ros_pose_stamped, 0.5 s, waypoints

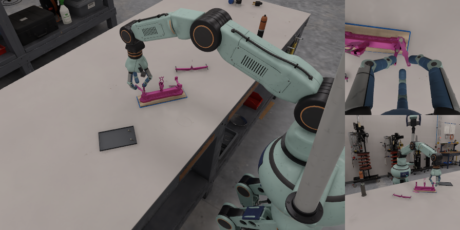R 659 25 86, 0 1 -100, 85 52 0, 31, tips 0 -24 146, 21 12 146, -20 12 146. Base. Camera -14 649 836, 42 -54 -73, -79 -61 -1
pose: {position: {x: 0.6587, y: 0.0254, z: 0.0863}, orientation: {x: -0.490, y: -0.872, z: -0.003, w: 0.002}}
gripper: {position: 0.0315}
thumb: {thumb_x: 0.0000, thumb_y: -0.0238, thumb_z: 0.1461}
index: {index_x: 0.0207, index_y: 0.0118, index_z: 0.1462}
middle: {middle_x: -0.0204, middle_y: 0.0118, middle_z: 0.1464}
base: {forward: 0.0000, left: 0.0000, turn_left: 0.000}

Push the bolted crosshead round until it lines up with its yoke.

pose: {position: {x: 0.6581, y: 0.0239, z: 0.0864}, orientation: {x: -0.489, y: -0.872, z: -0.003, w: 0.002}}
gripper: {position: 0.0173}
thumb: {thumb_x: 0.0000, thumb_y: -0.0241, thumb_z: 0.1465}
index: {index_x: 0.0147, index_y: 0.0068, index_z: 0.1442}
middle: {middle_x: -0.0211, middle_y: 0.0123, middle_z: 0.1463}
